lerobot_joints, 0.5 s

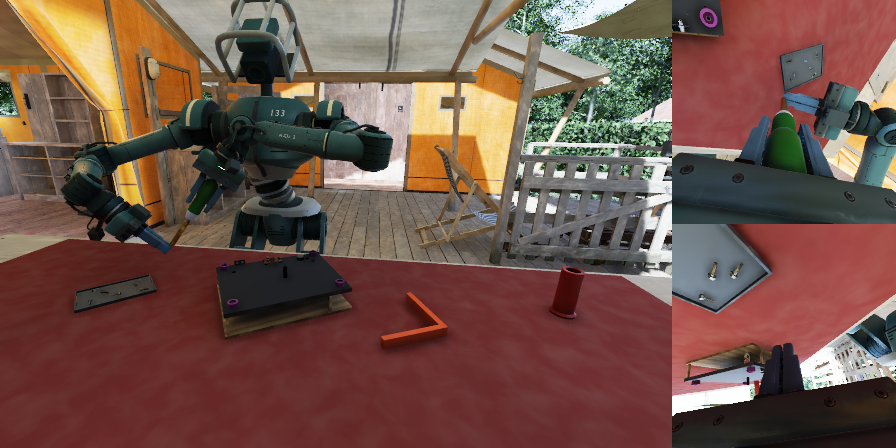R joints 58 55 -71 98 115 -72 101, 407 -153 79, -24 66 -71, -94 -34 0, 1. L joints 82 26 -82 120 71 -65 116, 376 -67 189, 20 -55 -81, 28 -76 58, 34. Torso joints 344. Base. Camera 1069 346 370, -95 -11 -30, -12 99 2
{"right_j1.pos": 58.1, "right_j2.pos": 54.6, "right_j3.pos": -71.2, "right_j4.pos": 97.8, "right_j5.pos": 114.6, "right_j6.pos": -71.7, "right_j7.pos": 101.4, "right_grip.pos": 1, "left_j1.pos": 81.8, "left_j2.pos": 25.5, "left_j3.pos": -82.2, "left_j4.pos": 120.2, "left_j5.pos": 70.5, "left_j6.pos": -64.7, "left_j7.pos": 116.5, "left_grip.pos": 31, "t1.pos": 344.3, "forward.pos": 0.0, "left.pos": 0.0, "turn_left.pos": 0.0}

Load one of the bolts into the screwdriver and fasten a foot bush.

{"right_j1.pos": 58.1, "right_j2.pos": 54.5, "right_j3.pos": -70.9, "right_j4.pos": 98.0, "right_j5.pos": 115.3, "right_j6.pos": -71.7, "right_j7.pos": 101.3, "right_grip.pos": 0, "left_j1.pos": 82.5, "left_j2.pos": 26.1, "left_j3.pos": -82.4, "left_j4.pos": 120.5, "left_j5.pos": 71.0, "left_j6.pos": -64.2, "left_j7.pos": 116.5, "left_grip.pos": 0, "t1.pos": 344.7, "forward.pos": 0.0, "left.pos": 0.1, "turn_left.pos": 0.0}
